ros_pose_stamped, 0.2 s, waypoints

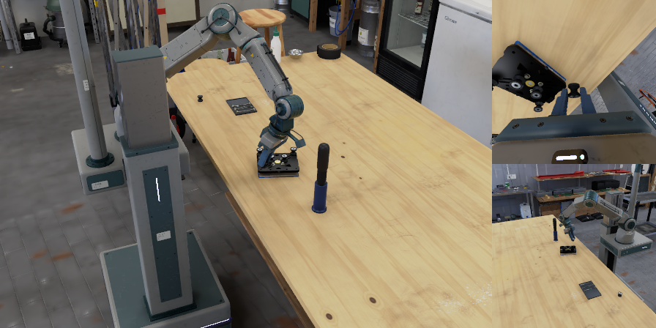R -220 -359 88, 23 27 -93, -58 81 9, 23. Base. Camera -1564 210 1006, 79 -30 -54, -36 -93 -1
pose: {position: {x: -0.2204, y: -0.3585, z: 0.0885}, orientation: {x: -0.293, y: 0.939, z: 0.093, w: 0.154}}
gripper: {position: 0.0229}
base: {forward: 0.0000, left: 0.0000, turn_left: 0.000}

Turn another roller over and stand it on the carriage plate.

pose: {position: {x: -0.2076, y: -0.3616, z: 0.0895}, orientation: {x: -0.309, y: 0.915, z: 0.110, w: 0.233}}
gripper: {position: 0.0000}
base: {forward: -0.0001, left: -0.0002, turn_left: 0.000}
